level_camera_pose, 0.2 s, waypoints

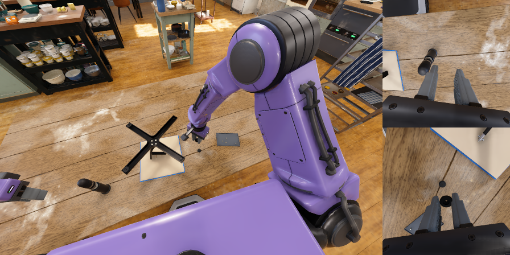R 32 600 329, 0 100 0, -83 0 55, 23. L -511 468 48, 1 100 1, -100 1 -9, 32. Base. Camera 750, 0 83 56, 100 0 0
R508650332500600500417500555023 L372617262501600501400501491032 B500500500

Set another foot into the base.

R499640343499600500417499555000 L372617262500600500400500491032
